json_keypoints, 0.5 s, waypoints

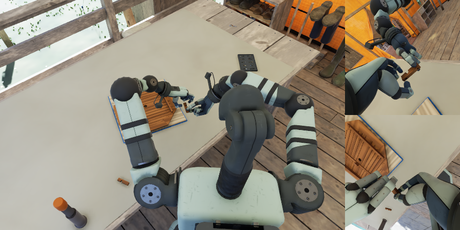R 473 115 150, -30 94 -18, 6 -17 -98, 0, tips 13 30 104, 14 46 106, 5 37 55, -8 36 48. L 510 130 144, -3 -31 -95, -30 91 -29, 16, tips 14 -19 91, 14 -59 91, 5 -37 61, -8 -34 55. Base. Camera -213 113 994, 61 7 -79, 6 -100 -4
{"right": {"points": [509.1, 3.0, 171.9, 472.3, 117.0, 159.6, 473.6, 113.6, 140.0], "thumb": [12.9, 30.0, 104.3], "index": [13.6, 45.7, 105.6], "middle": [5.1, 36.9, 54.7], "ring": [-8.4, 35.7, 48.0]}, "left": {"points": [513.1, 166.7, 258.2, 504.3, 146.1, 138.9, 515.1, 113.0, 149.4], "thumb": [13.9, -19.0, 90.5], "index": [14.0, -59.4, 91.1], "middle": [5.1, -36.6, 60.8], "ring": [-8.4, -33.7, 54.6]}, "base": [0.0, 0.0, 0.000]}

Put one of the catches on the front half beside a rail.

{"right": {"points": [509.1, 2.9, 172.1, 472.3, 116.9, 159.9, 473.6, 113.4, 140.2], "thumb": [12.9, 36.9, 102.3], "index": [14.8, 38.5, 103.2], "middle": [5.1, 36.8, 54.5], "ring": [-8.4, 35.7, 47.9]}, "left": {"points": [513.0, 177.5, 294.4, 504.2, 157.0, 175.1, 515.0, 123.8, 185.6], "thumb": [13.9, -18.9, 90.5], "index": [14.2, -59.3, 90.9], "middle": [5.1, -36.2, 62.0], "ring": [-8.4, -33.6, 55.2]}, "base": [0.2, -0.1, 0.000]}
